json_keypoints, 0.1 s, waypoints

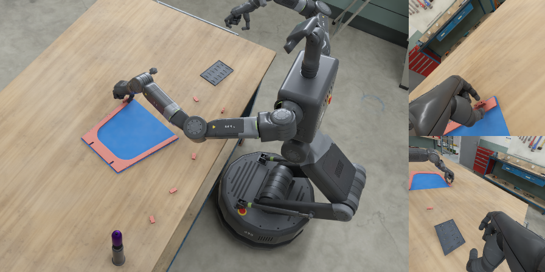R 451 -280 192, -12 33 -94, 93 36 1, 28, tips 16 17 107, 16 77 107, 6 43 74, -10 41 66, -21 39 59. L 744 229 26, 0 -1 -100, -99 14 0, 9, tips 15 -30 124, 16 -64 126, 6 -44 74, -10 -40 66, -21 -39 59. Base. Camera 12 1375 1631, 17 -57 -80, -89 -43 12
{"right": {"points": [465.1, -319.9, 304.7, 427.9, -289.0, 192.3, 473.1, -271.6, 192.5], "thumb": [16.3, 16.7, 106.7], "index": [16.1, 77.0, 107.5], "middle": [6.0, 43.3, 73.9], "ring": [-9.7, 40.5, 65.7], "little": [-21.4, 38.9, 59.4]}, "left": {"points": [743.4, 230.1, 146.3, 729.5, 231.2, 26.2, 758.0, 227.2, 26.3], "thumb": [15.2, -29.8, 124.0], "index": [15.6, -63.6, 125.6], "middle": [6.1, -43.6, 74.1], "ring": [-9.9, -39.9, 66.1], "little": [-21.0, -38.9, 59.5]}, "base": [0.0, 0.0, 0.000]}

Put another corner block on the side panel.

{"right": {"points": [464.5, -319.9, 304.9, 428.0, -289.2, 192.1, 473.4, -270.4, 193.2], "thumb": [16.4, 16.8, 106.6], "index": [16.2, 77.8, 107.6], "middle": [6.0, 43.1, 73.7], "ring": [-9.7, 40.3, 65.9], "little": [-20.9, 39.3, 59.5]}, "left": {"points": [742.9, 231.5, 155.7, 729.4, 232.5, 35.6, 757.4, 228.6, 35.8], "thumb": [15.2, -29.6, 124.1], "index": [15.6, -63.2, 125.5], "middle": [5.7, -43.7, 73.5], "ring": [-10.0, -39.8, 66.1], "little": [-21.4, -39.5, 59.1]}, "base": [0.0, -0.7, 0.000]}
